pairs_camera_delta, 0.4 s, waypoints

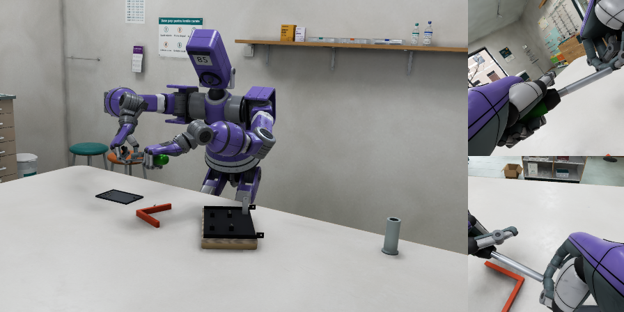R -344 25 1584, 43 90 7, -70 38 -61, 0, tips 16 41 105, 19 53 108, 7 45 63, -10 43 56. L -279 63 1479, -41 91 4, 79 33 52, 0, tips 65 -96 79, 21 -30 72, 5 -28 60, -11 -25 55. Base. Camera 1324, 4 -97 -23

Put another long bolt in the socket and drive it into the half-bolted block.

R: position x=+9 y=-2 z=-8 rotation rx=-0.2 ry=-0.1 rz=-0.1 thumb thumb_x=+5 thumb_y=+13 thumb_z=-8 index index_x=+3 index_y=-13 index_z=-8 middle middle_x=+0 middle_y=+0 middle_z=+0 ring ring_x=+0 ring_y=+0 ring_z=+0 | L: position x=-1 y=+0 z=+1 rotation rx=-0.3 ry=+0.1 rz=-0.3 thumb thumb_x=+0 thumb_y=+0 thumb_z=+1 index index_x=+1 index_y=-1 index_z=-6 middle middle_x=+0 middle_y=-4 middle_z=-2 ring ring_x=-1 ring_y=-4 ring_z=-4
